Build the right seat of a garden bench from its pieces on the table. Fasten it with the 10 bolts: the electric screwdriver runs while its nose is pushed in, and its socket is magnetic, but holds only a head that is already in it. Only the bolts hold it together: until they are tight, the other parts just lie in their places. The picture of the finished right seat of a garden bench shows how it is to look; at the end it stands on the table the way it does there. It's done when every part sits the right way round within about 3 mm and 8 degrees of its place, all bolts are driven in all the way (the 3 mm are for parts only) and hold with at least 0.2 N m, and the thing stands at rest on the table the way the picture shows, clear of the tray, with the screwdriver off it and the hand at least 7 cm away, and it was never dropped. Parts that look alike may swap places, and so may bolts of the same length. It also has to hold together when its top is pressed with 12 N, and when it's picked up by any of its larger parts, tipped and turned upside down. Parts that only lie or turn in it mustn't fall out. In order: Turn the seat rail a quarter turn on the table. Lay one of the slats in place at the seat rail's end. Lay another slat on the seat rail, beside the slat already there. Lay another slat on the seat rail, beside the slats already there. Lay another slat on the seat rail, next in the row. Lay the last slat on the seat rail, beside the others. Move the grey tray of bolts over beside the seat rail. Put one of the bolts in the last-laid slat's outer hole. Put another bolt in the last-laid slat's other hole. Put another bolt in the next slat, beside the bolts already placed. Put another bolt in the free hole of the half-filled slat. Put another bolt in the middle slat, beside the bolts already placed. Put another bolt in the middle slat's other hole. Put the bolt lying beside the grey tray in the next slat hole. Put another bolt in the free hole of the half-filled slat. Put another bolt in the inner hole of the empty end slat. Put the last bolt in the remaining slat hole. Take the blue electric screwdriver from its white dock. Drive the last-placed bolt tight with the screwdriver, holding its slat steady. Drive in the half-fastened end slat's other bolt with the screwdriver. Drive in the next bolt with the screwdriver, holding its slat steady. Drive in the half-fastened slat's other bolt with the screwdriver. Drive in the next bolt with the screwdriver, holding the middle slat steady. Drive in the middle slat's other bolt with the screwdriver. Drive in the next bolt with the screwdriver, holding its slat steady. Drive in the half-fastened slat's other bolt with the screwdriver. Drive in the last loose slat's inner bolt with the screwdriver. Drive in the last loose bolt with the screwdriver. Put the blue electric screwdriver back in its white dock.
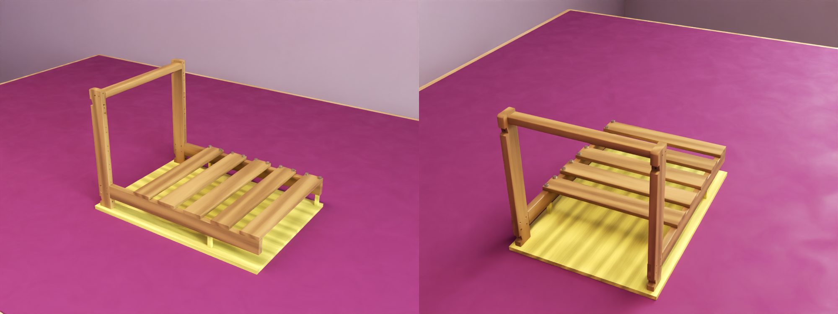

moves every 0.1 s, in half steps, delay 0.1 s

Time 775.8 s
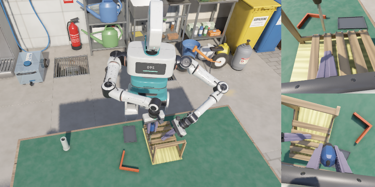C545 R531800460499600501404500473034e464736489 L554836467430568480471498596000e654762527

hold
hold
hold
hold
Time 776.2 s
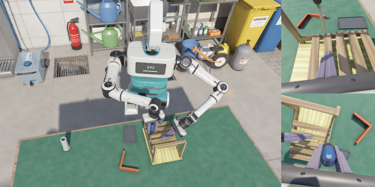C545 R531800460499600501404500473034e464736489 L554836467430568480471498596000e654762527

hold
hold
hold
hold
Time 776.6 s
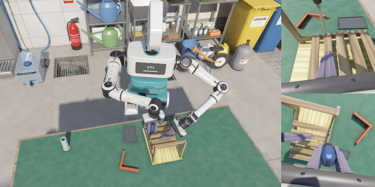C545 R531800460499600501404500473034e464736489 L554836467430568480471498596000e654762527

hold
hold
hold
hold
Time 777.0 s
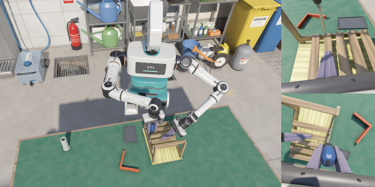C545 R531800460499600501404500473034e464736489 L554836467430568480471498596000e654762527

hold
hold
hold
hold
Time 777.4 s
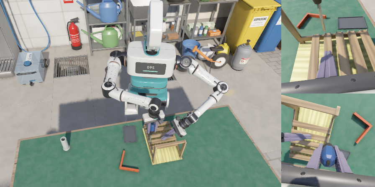C545 R531800460499600501404500473034e464736489 L554836467430568480471498596000e654762527

hold
R500500500
R498504499
R499508497
R499510497
